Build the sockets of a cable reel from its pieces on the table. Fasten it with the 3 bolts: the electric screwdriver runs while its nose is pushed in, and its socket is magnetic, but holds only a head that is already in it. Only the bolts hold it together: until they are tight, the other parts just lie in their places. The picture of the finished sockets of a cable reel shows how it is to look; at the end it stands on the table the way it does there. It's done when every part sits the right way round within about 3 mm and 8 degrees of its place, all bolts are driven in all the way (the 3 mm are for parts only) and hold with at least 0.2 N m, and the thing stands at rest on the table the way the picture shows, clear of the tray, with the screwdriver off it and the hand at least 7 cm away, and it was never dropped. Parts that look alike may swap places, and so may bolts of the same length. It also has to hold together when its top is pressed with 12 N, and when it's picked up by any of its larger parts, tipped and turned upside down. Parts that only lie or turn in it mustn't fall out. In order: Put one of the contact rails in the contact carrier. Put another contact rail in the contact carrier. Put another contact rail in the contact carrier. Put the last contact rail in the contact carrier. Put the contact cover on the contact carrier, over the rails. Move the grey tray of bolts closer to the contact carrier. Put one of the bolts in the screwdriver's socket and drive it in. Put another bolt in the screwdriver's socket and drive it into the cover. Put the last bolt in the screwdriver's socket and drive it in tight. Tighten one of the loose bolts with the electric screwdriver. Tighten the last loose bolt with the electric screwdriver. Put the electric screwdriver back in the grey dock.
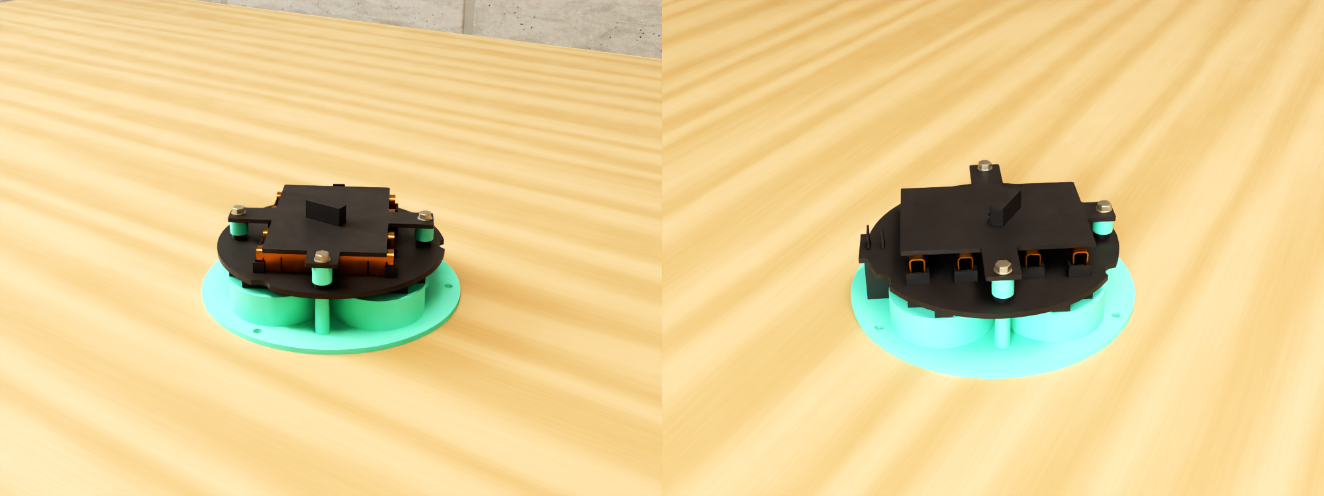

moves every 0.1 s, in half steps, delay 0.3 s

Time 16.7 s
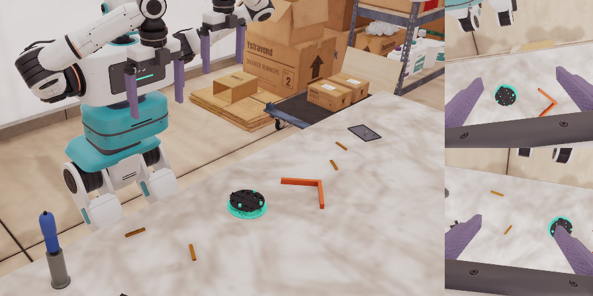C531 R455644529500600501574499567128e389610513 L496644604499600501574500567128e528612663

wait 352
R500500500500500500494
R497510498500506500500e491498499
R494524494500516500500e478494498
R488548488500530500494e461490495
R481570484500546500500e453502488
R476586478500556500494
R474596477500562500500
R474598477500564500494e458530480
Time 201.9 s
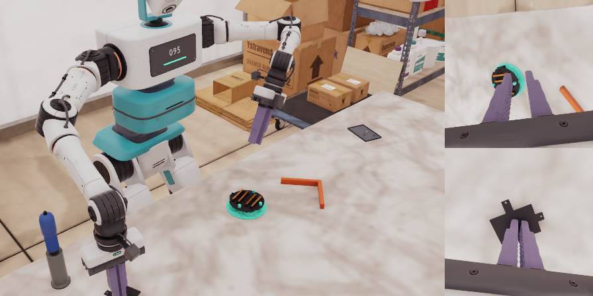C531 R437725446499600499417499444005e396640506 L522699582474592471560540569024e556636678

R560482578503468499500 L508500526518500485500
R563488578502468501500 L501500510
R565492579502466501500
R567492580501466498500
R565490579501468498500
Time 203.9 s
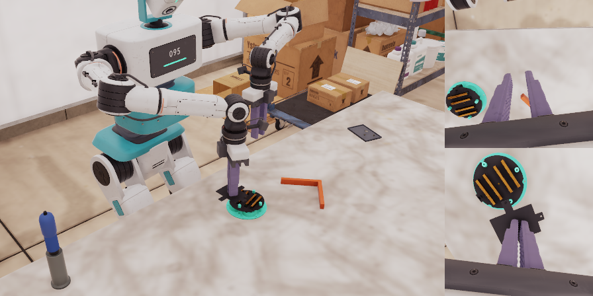C531 R506710529499600498527498404005e432628514 L525701595499600501565500576024e554624665

R523518528501488498500
R509518512
R502512504
hold
hold
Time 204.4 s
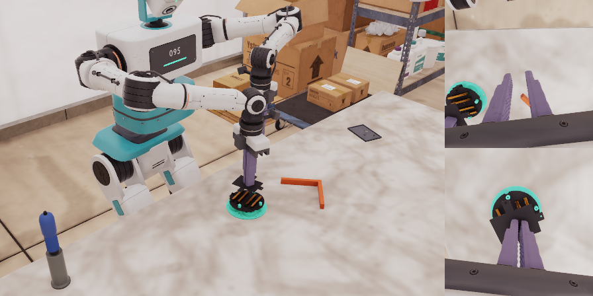C531 R517712542500600499545499411005e446629521 L525701595499600501565500576024e554624665

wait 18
R500502500
R498508499
R498518499
R498528499
R500534500
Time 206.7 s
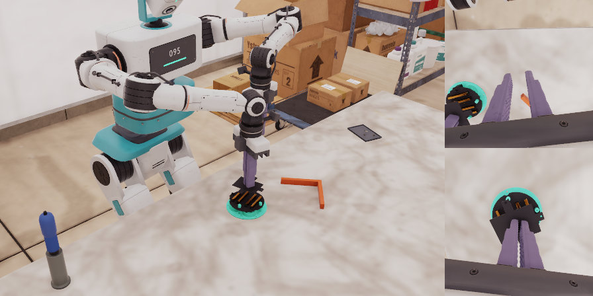C531 R517713543501600499545499411005e446630521 L525700595499600501565500576024e554624665

R500534500
R501528498
R500522500
R500514500
R499508502
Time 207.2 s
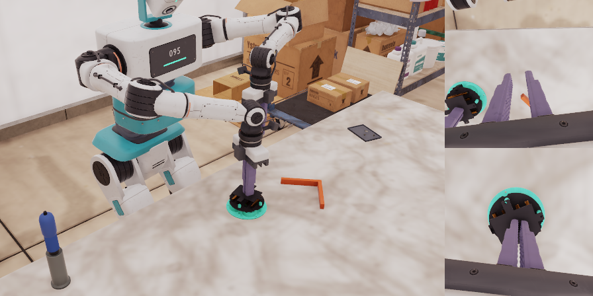C531 R517722542500600499545499411005e447634521 L525700595499600501565500576024e554624665

R499504502499500502500
hold
hold
hold
hold
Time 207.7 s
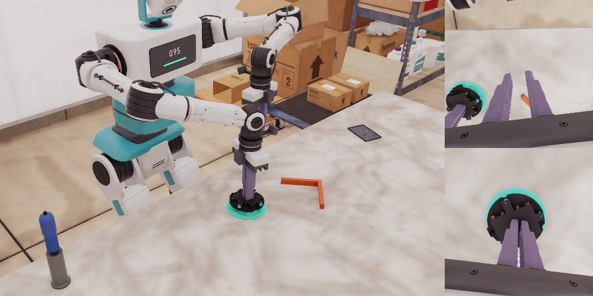C531 R517724542500600498545499411005e447636522 L525700595499600501565500576024e554624665

hold
hold
hold
R500502500
R502502501
R502502501
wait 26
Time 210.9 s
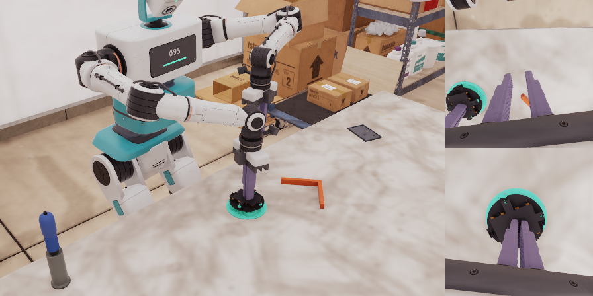C531 R517725543500600498545499411005e448636522 L525700595499600501565500576024e554624665

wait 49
R500500500500500500515
R500500500500500500511
hold
hold
hold
hold
hold
hold
hold
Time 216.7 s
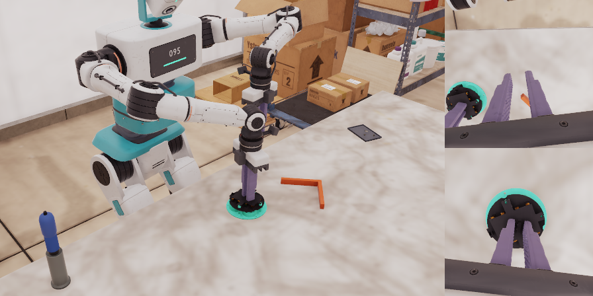C531 R517725543500600498545499411016e448636522 L525700595499600501565500576024e554624665

R501494498
R501486498
R494474494
R486466489
R471468475
R452478455
R449488453502500501500
R459496464
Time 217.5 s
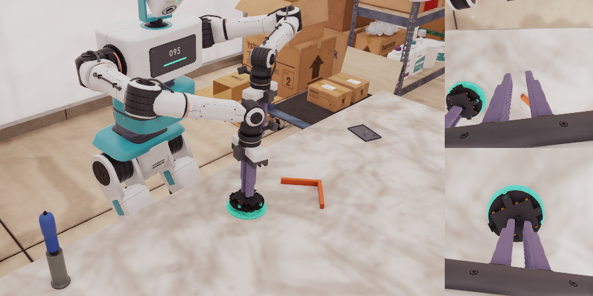C531 R516721542500600498545499411016e446633521 L525701595499600501565500576024e554624665

R476498478
hold
hold
hold
hold
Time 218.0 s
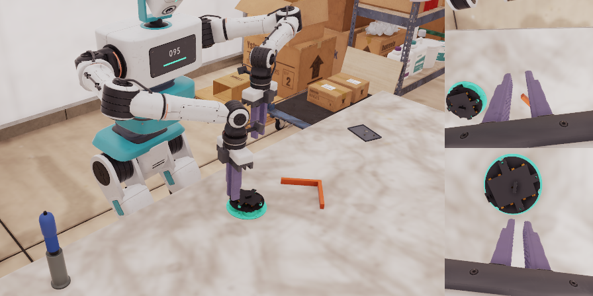C531 R505716532500600499545499411016e434631514 L525700595499600501565500576024e554624665

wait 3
B500500502
R503500502500498500500 L502500504 B500500507
R509500508500496500500 L505500510500498500500 B500500513
R517500515500496500500 L507500516500494500500 B500500521
R522500518500494500500 L508500519500494500500 B500500528
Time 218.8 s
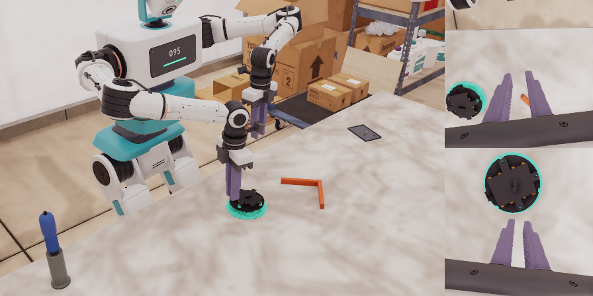C531 R505716532500600499545499411016e434631514 L525700595499600501565500576024e554624665

R522500518500494500500 L507500523500494500500 B500500535
R521500520500494500500 L507500523500494500500 B500500541
R519500519500494500500 L505500522500494500500 B500500547
R517500517500494500500 L504500521500494500500 B500500553
R515500518499494497500 L505500519500494500500 B500500559
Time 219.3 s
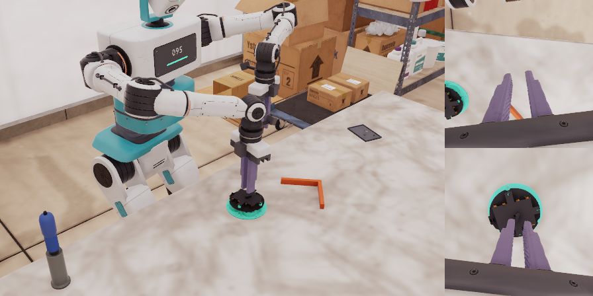C531 R518716543500600499557500418016e450632518 L530700608499600500555500584024e551625681

R514498520499496497500 L503500518502496501500 B500500564
R512498519500496500500e513494517 L500500516502496501500 B500500568
R510500515500496500500 L498500515500496500500e495496513 B500500571
R508500514500496500500 L498500515500496500500 B500500574
R506500513 L499500513 B500500577
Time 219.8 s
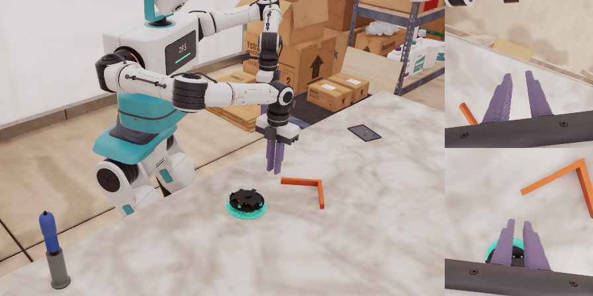C531 R540716569500600499577499436016e479632529 L535700636499600500531500595024e538625711

R504502512500498500500 L498502511500498500500 B500500580
R503500511501496498500 L498500508500496500500 B500500582
R501498510 L497498505 B500500582
L498498503 B500500582
B500500582
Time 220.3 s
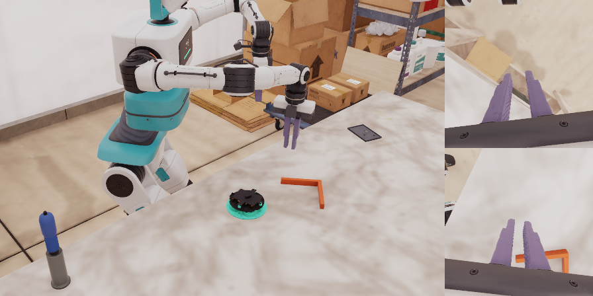C531 R555716604500600499592500460016e509632552 L531701666499600500502500600024e510625743

B500500581
R501500498 L501500498 B500500579
R500500496500502500500 L502500497 B500500576
R501500491 L503500495502502501500 B500500573
R502500489500502500500 L506500494 B500500570
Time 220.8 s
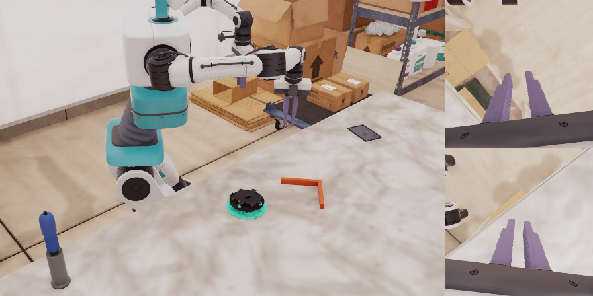C531 R559716650500600500600500496016e532632582 L514700700499600499466500594024e472625763

R504500489 L509500493500502500500 B500500567
R505500487500504500500 L509500493500504500500 B500500562
R507500485 L510500492500504500500 B500500556
R509500482501504498500 L513500489500504500500 B500500551
R510500480501504498500 L515500490500504500500 B500500545
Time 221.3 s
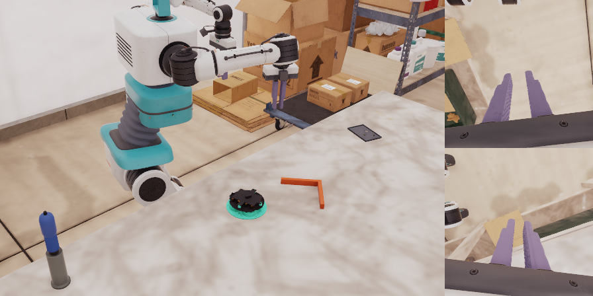C531 R551716683500600500597500522016e544631611 L495700720499600499443500582024e438625769

R510500480500506500500 L515500490500506500500 B500500539
R511500478499506502500 L516500489500506500500 B500500533
R512500477500506500500 L519500488500506500500 B500500526
R513500475500506500500 L521500489500506500500 B500500518
R514500476500506500500 L521500489500506500500 B500500511
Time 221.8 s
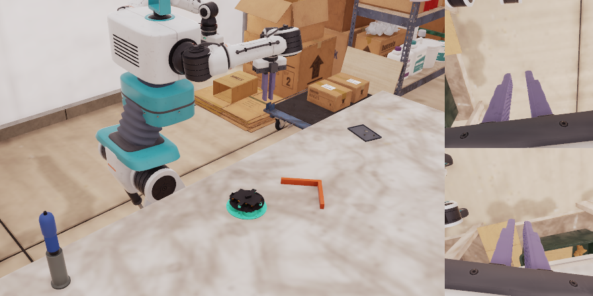C531 R543716701501600500593499536016e549631628 L482700728499600499431500573024e417625767

R515500474500506500500 L521500489500506500500 B501500505
R514500476500506500500 L518500490501506498500 B510500501
R510500483 L514500492 B524500499
R510504492499502502500 L511502497500502500500 B538500499
R505504499499502502500 L509504501499502502500 B543500500
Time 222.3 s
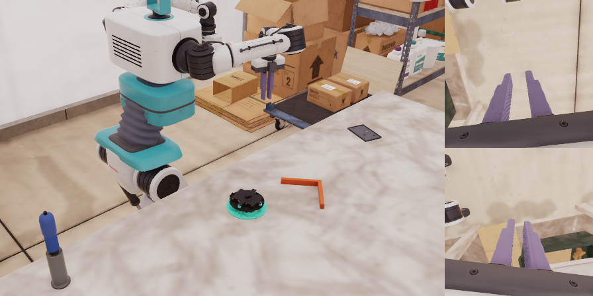C531 R542716702501600500593499537016e552630629 L481700729499600499431500572024e416625765

B538500500
R498498499 B524500500
B508500499
R499498495 L498498496 B499500495
R502498489500502500500 L503498495501502498500 B497500489
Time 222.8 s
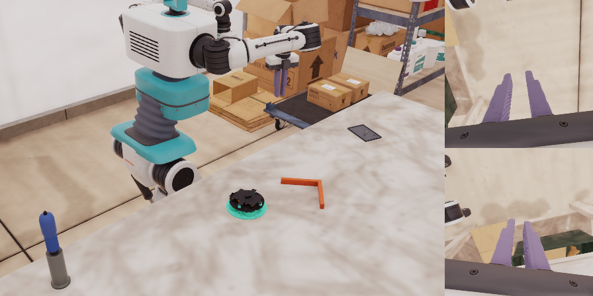C531 R558716711501600500594500534016e567630638 L498701740499600499433500574024e432625777

R509500485500504500500 L514500492500504500500 B499500482
R512500479500506500500 L518500490500506500500 B500500475
R513500475500506500500 L517500487500506500500 B501500469
R511500474500506500500 L517500487500506500500e520492491 B501500463
R509500477500506500500 L517500487500506500500 B500500456
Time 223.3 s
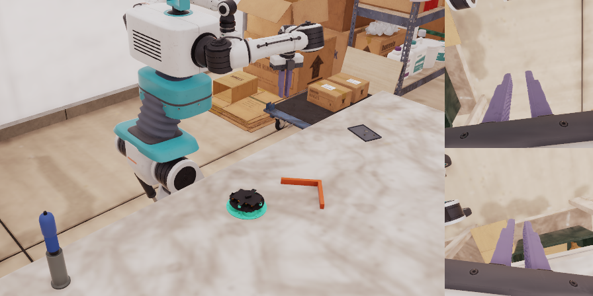C531 R561716708501600500595500531016e568630634 L502700739499600500436500576024e439625778

R507502476500506500500 L517500487500506500500 B500500450
R505500475500504500500 L515498486 B500500446
R506500478500504500500 L512500488500504500500 B500500441
R504500481500504500500 L510500487500506500500 B500500436
R502500480500504500500 L510500487 B500500432
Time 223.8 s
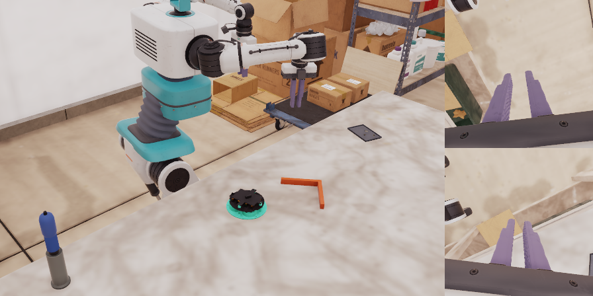C531 R571716681501600500600499509016e565630608 L520701724499600500454500589024e464624774

R500500481499504502500 L509500489501504498500 B500500429
R500500484499504502500 L506500490 B500500425
R499500486500504500500 L504500489498504499500 B500500422
R498500487 L504500489 B500500420
R499500490498502499500 L502500492500502500500 B500500419
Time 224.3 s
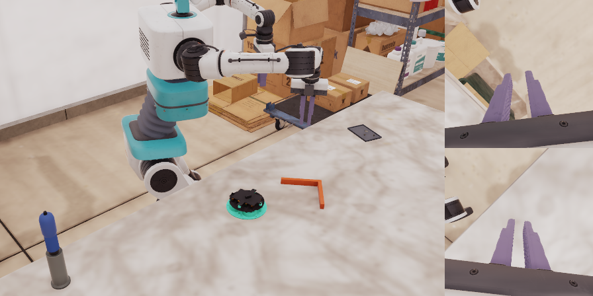C531 R575716647501600500599499483016e549630575 L536701702498600500479499598024e497624762

R497500493 L501500494 B500500418
R498500496500502500500 B500500418
R498498496 L501498498 B500500417
L501498498 B500500418
R500500500 B500500419
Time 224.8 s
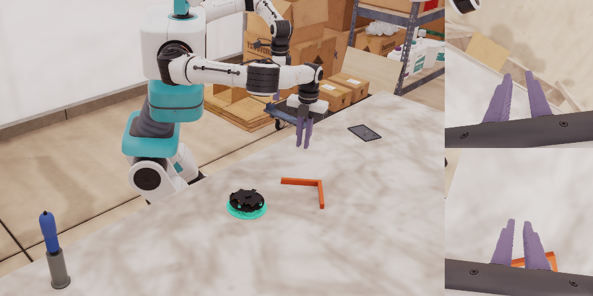C531 R565716601501600499586499449016e519630544 L548701666499600501515500599024e529624739

R502500504 L499500502 B500500421
R504500505500498500500 L500500504 B500500423
R504500505 L500500507 B500500426
R506500506499498502500 L502500508500498500500 B500500429
R509500508499498502500 L504500509 B500500432
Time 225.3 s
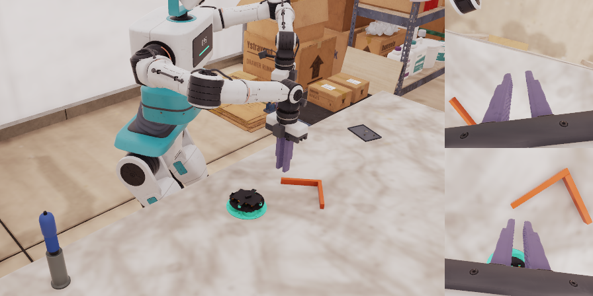C531 R543716566500600499565499424016e481630527 L548700633499600501545500589024e552624708

R510500511500496500500 L504500512500498500500 B500500437
R511500509 L504500512498496499500 B500500442
R514500511500496500500 L506500513498496499500 B500500446
R516500512500496500500 L508500514500496500500 B500500451
R517500510500496500500 L507500516500496500500 B500500457
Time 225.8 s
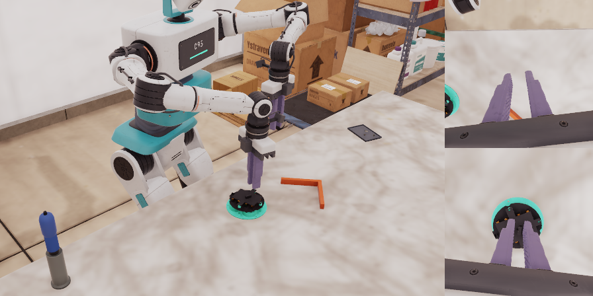C531 R519716545500600499545500411016e449630522 L540700608499600501566500575024e564624679

R520500510500494500500 L507500516500494500500 B500500464
R521500512500494500500 L509500517500494500500 B500500470
R522500513500494500500 L510502518500494500500 B500500476
R523500512500494500500e525494508 L512500519500494500500 B500500483
R523500512500494500500 L512500519500494500500 B500500489
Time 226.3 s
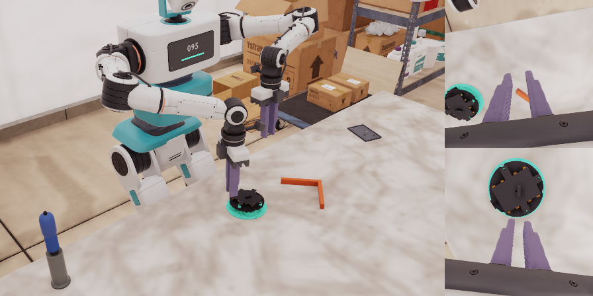C531 R504716536500600500532500405016e431630525 L534700596500600501575500566024e569624662

R523500512 L512500519502494501500e505494519
R522500511500496500500 L510500515502496501500
R518500509500494500500 L509500512500496500500
R510500506 L505500508
R503500502 L502500504
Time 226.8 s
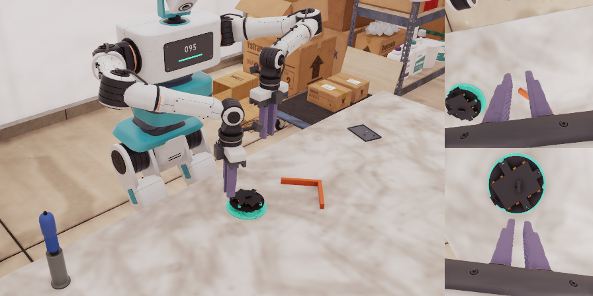C531 R502716535500600500531500405016e430630528 L533701595500600501576500565024e571624660

hold
L500500500
hold
hold
hold
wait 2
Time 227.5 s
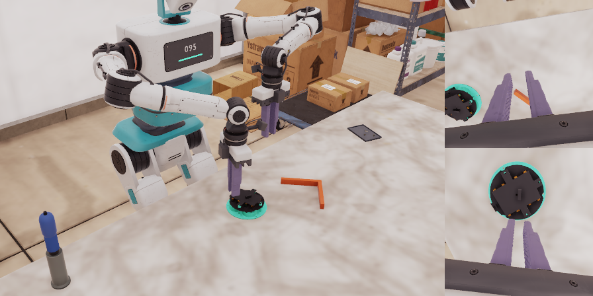C531 R506716537500600500534500406016e433630528 L534700597500600501575500566024e572624663

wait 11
L502500501500500500540
L511502509500502500540
L525504517500502500540
L544506531500504500540
L565508544500506500540
L579512552500508500540
L585514556500508500527e505512580
L587514557500508500500
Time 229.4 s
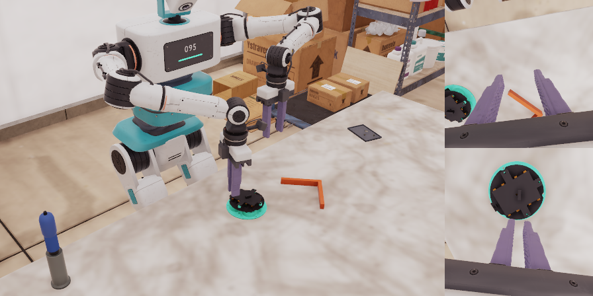C531 R505716537500600500534500406016e433630528 L540701601500600501576500565064e573625669

L586512554501508498500
L585514556501508498500
L586514559501508498500
L587514557501506498500e491508553
L588514555501506498500
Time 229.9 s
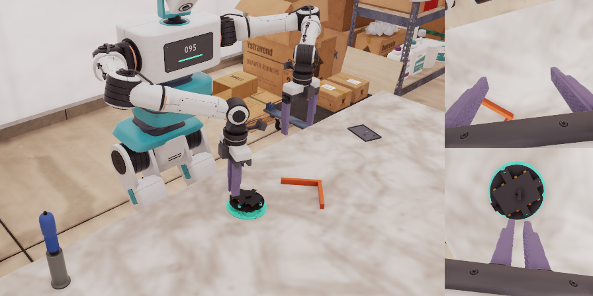C531 R506716537500600500534500406016e433630528 L563705616499600501581500559110e575630691

L587514552501508498500
L586514551501508498500
L587510552500508500500
L587512557500508500500
L586512559501508498500
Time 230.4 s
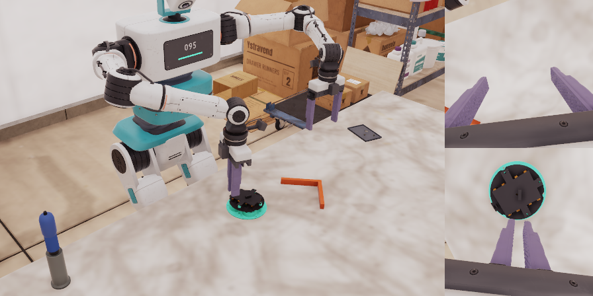C531 R505716537500600500534500406016e433630528 L585708630500600501584500554110e572634705

L585510556501508498500
L585512556501508498500
L585514556499508497500
L583516552499508497500e507500481
Re500506500 L578520545501508498500
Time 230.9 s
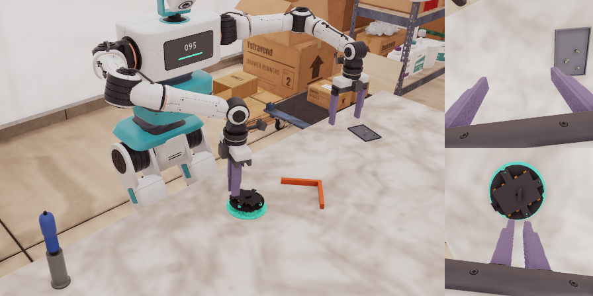C531 R506716537500600500534500406016e433630528 L609712645499600501588500547110e571636709

L563526535501508498500e510508468
L544532524501506498500
L524528510500504496500
L510524503
L503512499
